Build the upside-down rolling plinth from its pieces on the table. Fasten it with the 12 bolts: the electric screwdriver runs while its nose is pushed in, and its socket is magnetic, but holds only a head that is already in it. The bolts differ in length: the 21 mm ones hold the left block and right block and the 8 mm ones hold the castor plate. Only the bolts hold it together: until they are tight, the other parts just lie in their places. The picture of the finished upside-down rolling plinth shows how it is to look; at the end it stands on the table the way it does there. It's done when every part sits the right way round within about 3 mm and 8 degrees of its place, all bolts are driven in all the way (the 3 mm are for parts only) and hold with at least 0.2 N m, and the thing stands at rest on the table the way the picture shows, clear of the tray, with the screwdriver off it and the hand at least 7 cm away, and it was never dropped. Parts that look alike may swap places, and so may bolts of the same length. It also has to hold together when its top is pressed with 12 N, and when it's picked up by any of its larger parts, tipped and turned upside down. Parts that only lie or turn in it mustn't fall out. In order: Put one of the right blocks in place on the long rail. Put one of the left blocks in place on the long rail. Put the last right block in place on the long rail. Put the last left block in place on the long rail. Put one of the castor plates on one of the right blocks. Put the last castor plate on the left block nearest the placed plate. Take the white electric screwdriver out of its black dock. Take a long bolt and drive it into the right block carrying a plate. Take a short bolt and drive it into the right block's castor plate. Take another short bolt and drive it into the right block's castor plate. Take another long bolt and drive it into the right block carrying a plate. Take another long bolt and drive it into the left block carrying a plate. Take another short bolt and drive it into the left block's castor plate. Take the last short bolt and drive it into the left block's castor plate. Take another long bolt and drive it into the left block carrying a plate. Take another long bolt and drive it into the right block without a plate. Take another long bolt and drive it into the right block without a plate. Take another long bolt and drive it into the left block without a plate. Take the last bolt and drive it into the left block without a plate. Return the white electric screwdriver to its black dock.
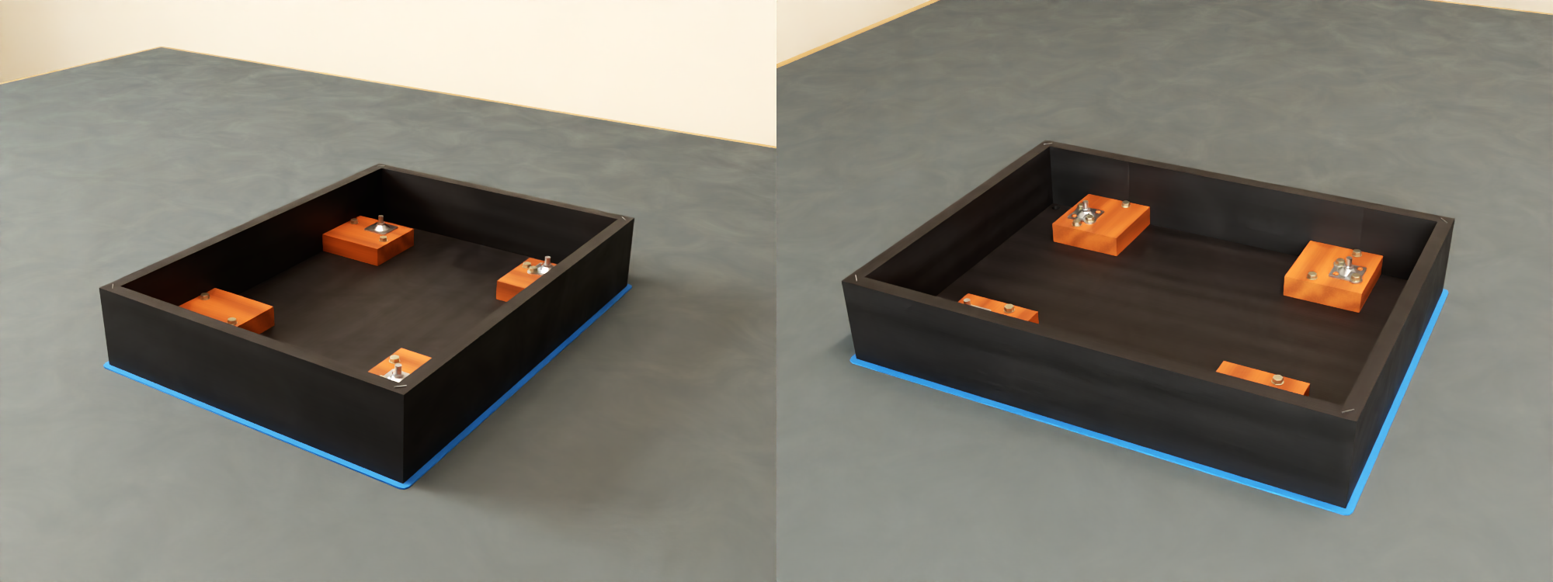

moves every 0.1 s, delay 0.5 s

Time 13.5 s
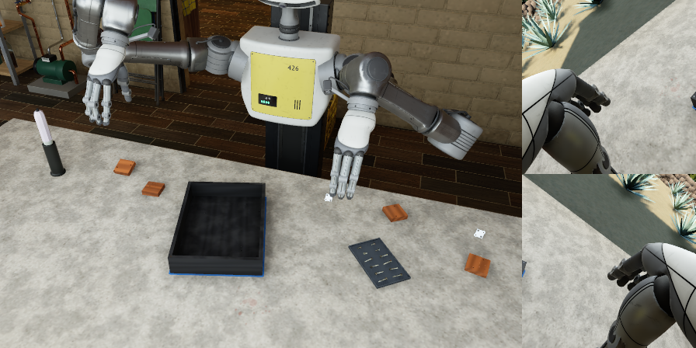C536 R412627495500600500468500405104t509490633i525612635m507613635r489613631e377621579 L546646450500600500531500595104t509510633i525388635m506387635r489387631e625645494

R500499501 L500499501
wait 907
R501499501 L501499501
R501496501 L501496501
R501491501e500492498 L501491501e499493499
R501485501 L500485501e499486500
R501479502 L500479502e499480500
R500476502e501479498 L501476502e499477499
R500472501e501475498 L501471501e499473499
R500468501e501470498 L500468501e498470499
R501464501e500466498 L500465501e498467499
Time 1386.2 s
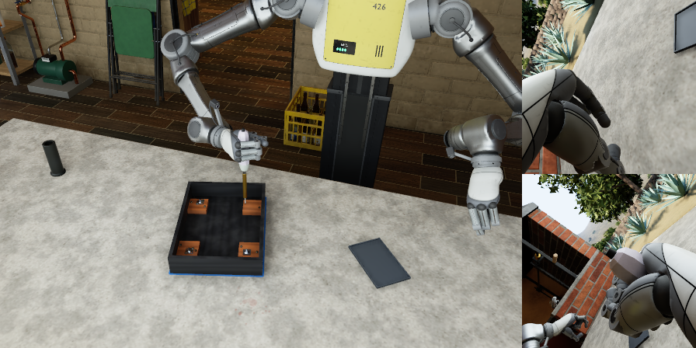C536 R507656501600494493493496400000t523566614i522545569m506544569r489540564e434631606 L636683447533592477550504587013t516470622i518429624m507453580r489456572e700654532

R501502501
Rm499502497
hold
hold
hold
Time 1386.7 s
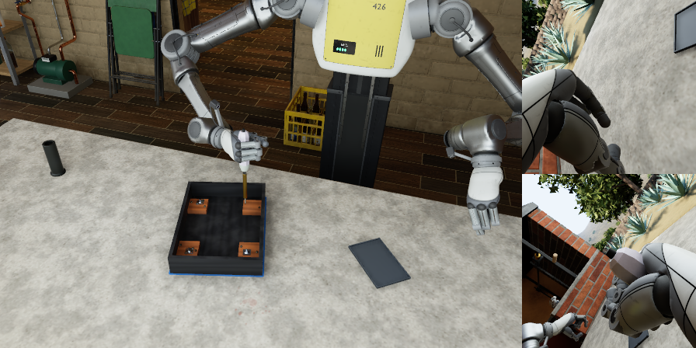C536 R507656501600494493493496400000t523566614i522545569m506544569r489540564e434632606 L636683447533592477550504587013t516470622i518429624m507453580r489456572e700654532

hold
Ri500506494
hold
Rm500503497
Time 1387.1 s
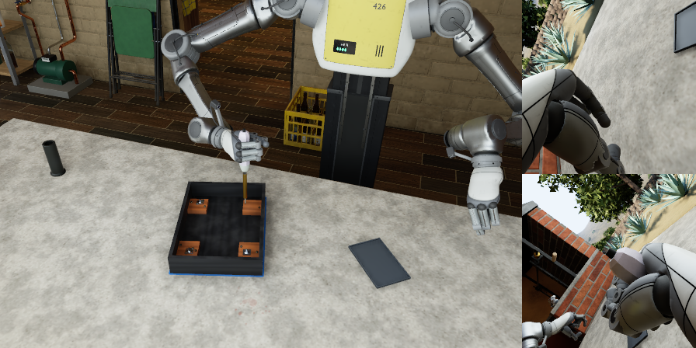C536 R507657501600495493493496400000t523566614i522545569m505543569r489540564e434632605 L636683447533592477550504587013t516470622i518429624m507453580r489456572e700654532

R500501501
hold
hold
Rm501503497
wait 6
Rm499503497
hold
hold
Ri501506494
hold
hold
hold
hold
hold
Rm501503496
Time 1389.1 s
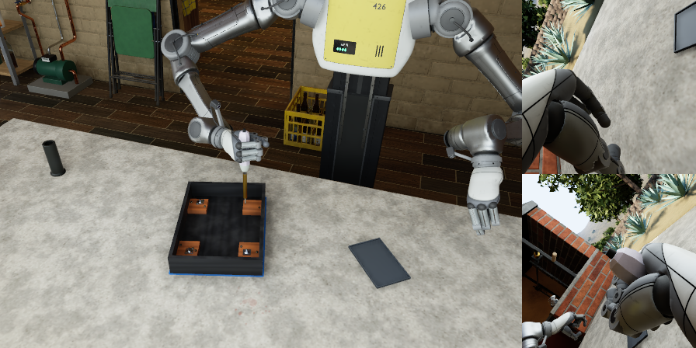C536 R507657501600495493493496400000t523566614i522545569m506544569r489540564e434632605 L636683447533592477550504587013t516470622i518429624m507453580r489456572e700654532

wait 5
R500500501
R500498501m499503497
R499496501
hold
R500497501
hold
R501499501
R501501501
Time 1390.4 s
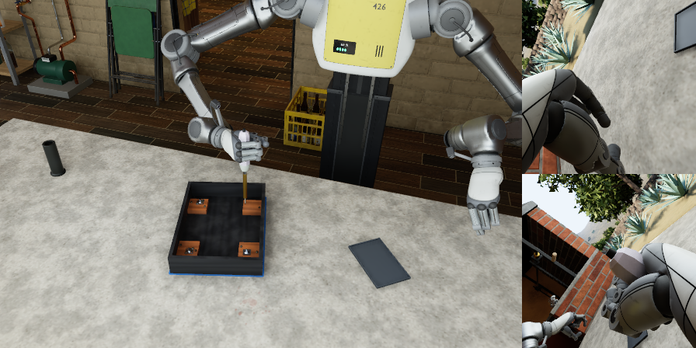C536 R507656501600495493493496400000t523566614i522545569m506543569r489540564e434631606 L636683447533592477550504587013t516470622i518429624m507453580r489456572e700654532

R501502501
R501502501
R500502500m501503497
R500502500
hold
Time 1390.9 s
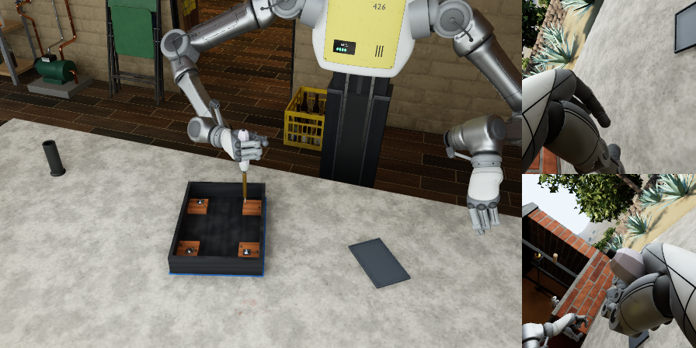C536 R507656501600494493493496400000t523566614i522545569m505544569r489540564e434631606 L636683447533592477550504587013t516470622i518429624m507453580r489456572e700654532

hold
hold
hold
Ri501506493
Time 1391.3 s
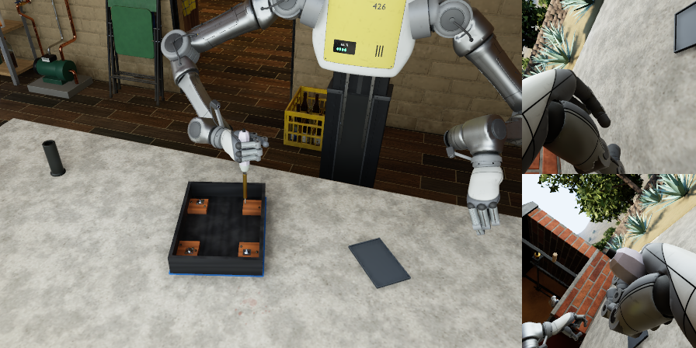C536 R507657501600495493493496400000t523566614i522545569m506544569r489540564e434632605 L636683447533592477550504587013t516470622i518429624m507453580r489456572e700654532

hold
Rm499503497
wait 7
Ri500506494
Rm500503497
hold
hold
hold
hold
hold
Rm501503497
hold
hold
hold
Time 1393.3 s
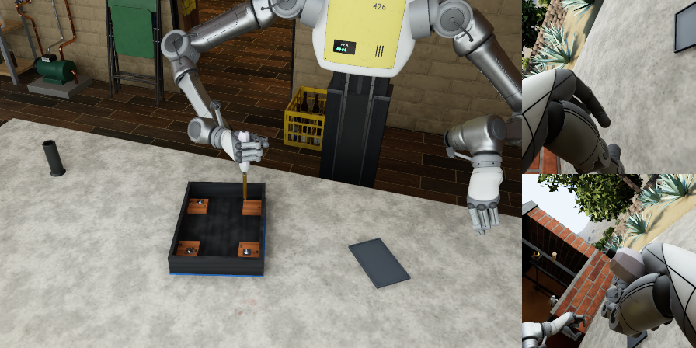C536 R507657501600495493493496400000t523566614i522545569m506544569r489540564e434631605 L636683447533592477550504587013t516470622i518429624m507453580r489456572e700654532

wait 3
Rm499503496
R500499501
R499496501
R499496501
R500496502
Rm500503497
R501499502i501506494
R501501501
R500502501
R500502501
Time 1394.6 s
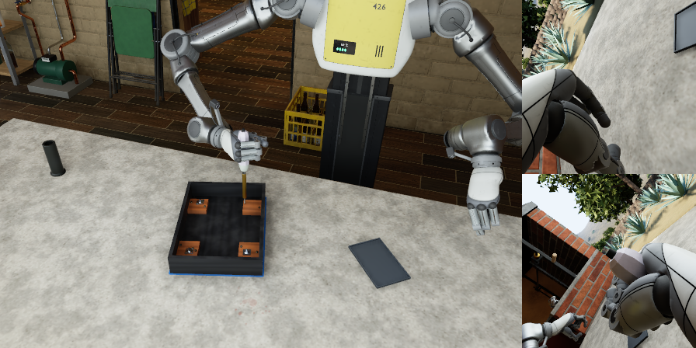C536 R507656500600495493493496400000t523566614i522545569m506543569r489540564e434631605 L636683447533592477550504587013t516470622i518429624m507453580r489456572e700654532

R501502501
hold
R500502500
Rm501503497
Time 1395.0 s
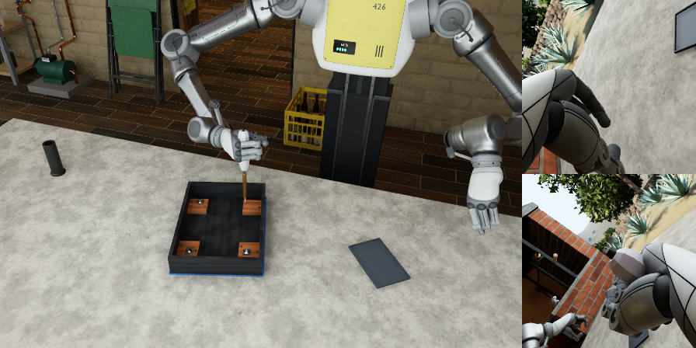C536 R507656501600494493493496400000t523566614i522545569m506543569r489540564e434631606 L636683447533592477550504587013t516470622i518429624m507453580r489456572e700654532

hold
hold
hold
hold
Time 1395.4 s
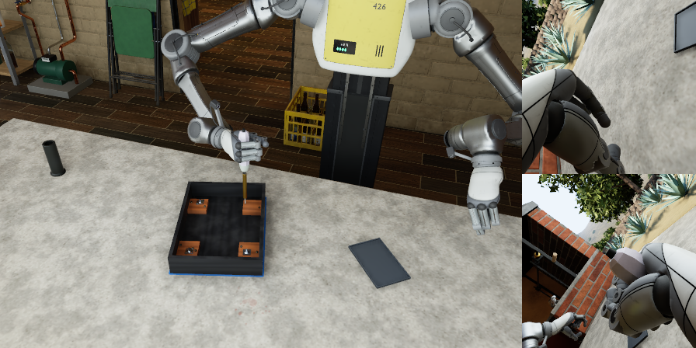C536 R507657501600495493493496400000t523566614i522545569m506543569r489540564e434631605 L636683447533592477550504587013t516470622i518429624m507453580r489456572e700654532

hold
Rm499503497
hold
hold
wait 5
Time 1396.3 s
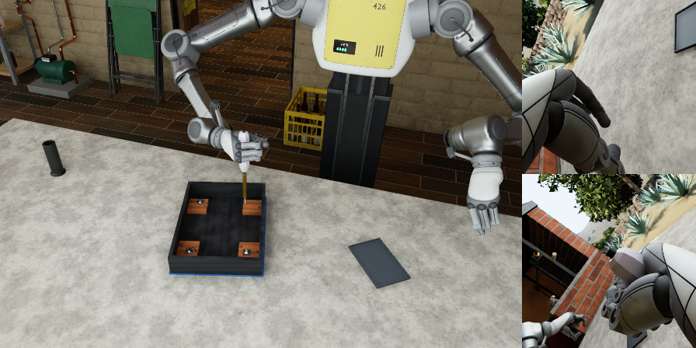C536 R507657501600495493493496400000t523566614i522545569m506544569r489540564e434631605 L636683447533592477550504587013t516470622i518429624m507453580r489456572e700654532

hold
hold
hold
hold
hold
Rm501503497
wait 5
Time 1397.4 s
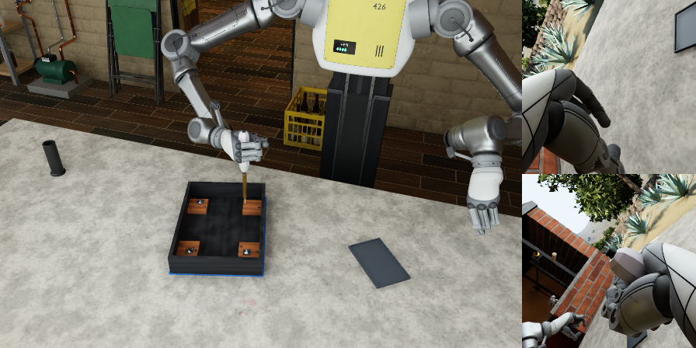C536 R507657501600495493493496400000t523566614i522545569m506544569r489540564e434631605 L636683447533592477550504587013t516470622i518429624m507453580r489456572e700654532

Rm499503497
hold
R500500501
R500497502
R500496502
R500496501
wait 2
R501500501
R501502501
R501502501
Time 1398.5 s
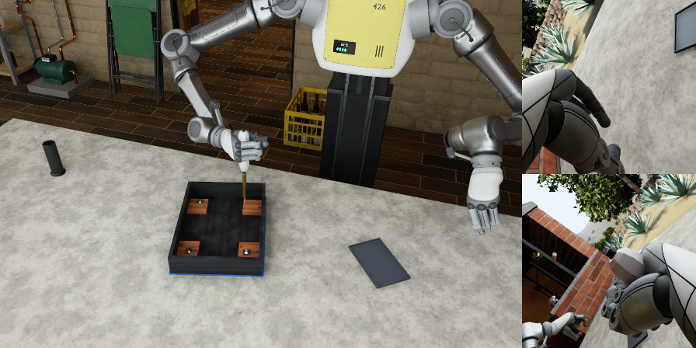C536 R507656501600495493493496400000t523566614i522545569m506544569r489540564e434631606 L636683447533592477550504587013t516470622i518429624m507453580r489456572e700654532

R500502501m501503496
R500503501
hold
hold
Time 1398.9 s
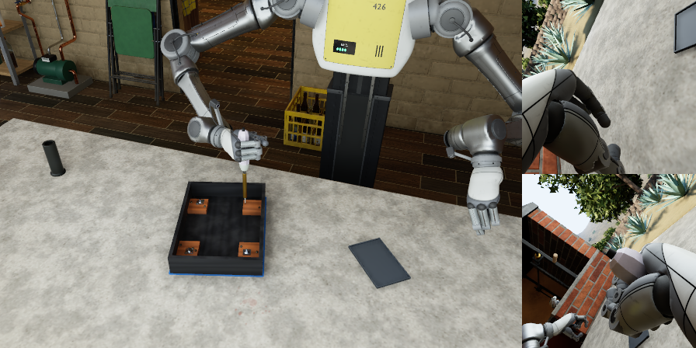C536 R507656501600494493493496400000t523566614i522545569m506544569r489540564e434631606 L636683447533592477550504587013t516470622i518429624m507453580r489456572e700654532

hold
hold
hold
Rm499503497
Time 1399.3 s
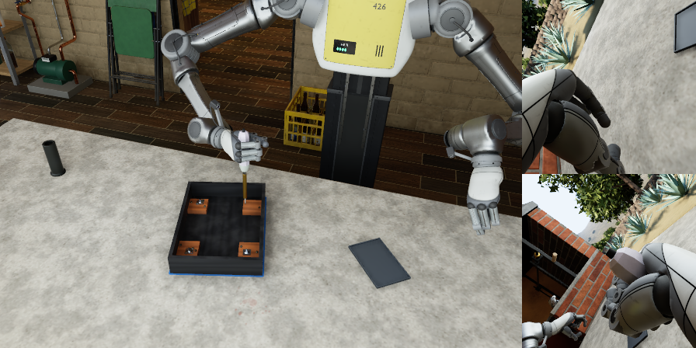C536 R507657501600495493493496400000t523566614i522545569m506543569r489540564e434632605 L636683447533592477550504587013t516470622i518429624m507453580r489456572e700654532

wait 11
Rm501503497
hold
hold
hold
hold
hold
Rm499503497
hold
hold
hold
hold
hold
hold
R500499501
